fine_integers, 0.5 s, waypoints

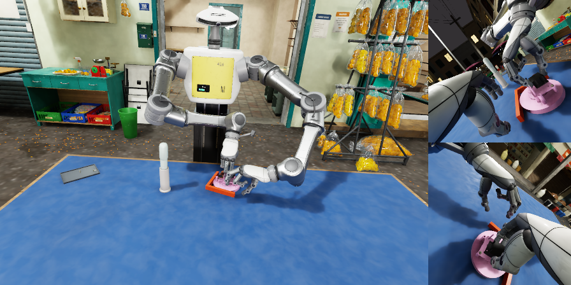R 494 110 60, -3 -1 -100, 97 -25 -2, 29, tips 15 27 134, 26 72 135, 7 72 135, -11 46 62. L 610 132 67, -9 -49 -87, 15 85 -50, 60, tips 12 -13 134, 26 -89 136, 7 -88 136, -11 -43 71. Base. Camera 1391 39 628, -90 -1 -43, -3 100 5
49442,11006,5982,-24733,-19177,396,2888,1476,2724,13379,2574,7241,13527,663,7223,13521,-1085,4570,6160,61019,13219,6716,-2626,-29774,7996,5955,1239,-1281,13399,2559,-8866,13550,702,-8848,13560,-1107,-4339,7093,0,0,0

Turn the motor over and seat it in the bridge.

49444,11016,5987,-24732,-19176,397,1442,1676,3525,13278,2545,6888,13522,674,6757,13362,-1082,4543,6201,61036,13214,6710,-2626,-29775,7999,5967,1282,-1264,13402,2559,-8879,13551,701,-8854,13560,-1109,-4339,7102,2,0,0
